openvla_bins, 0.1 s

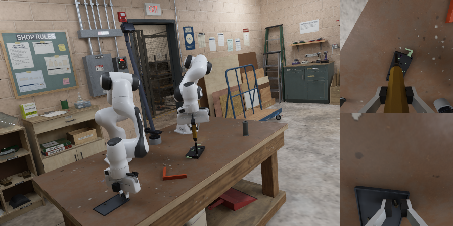R -223 403 1202, 13 97 21, 83 1 -56, 13. L 151 95 1537, 14 97 22, -99 12 10, 28. Camera 643, -13 -97 -21

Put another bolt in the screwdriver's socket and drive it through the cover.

128 128 128 128 128 128 43 128 128 130 128 128 128 0
